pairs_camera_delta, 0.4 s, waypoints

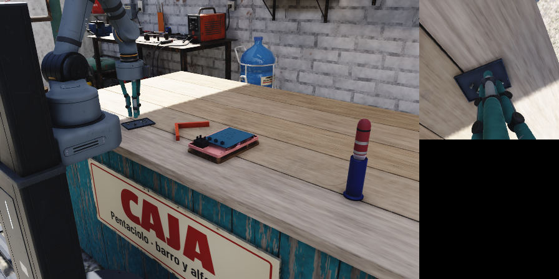R -286 -100 1363, 1 92 39, -57 33 -76, 17. Base. Camera 1242, -2 -92 -38

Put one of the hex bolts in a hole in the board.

position x=+1 y=+31 z=+28 rotation rx=+0.0 ry=+0.0 rz=-0.3
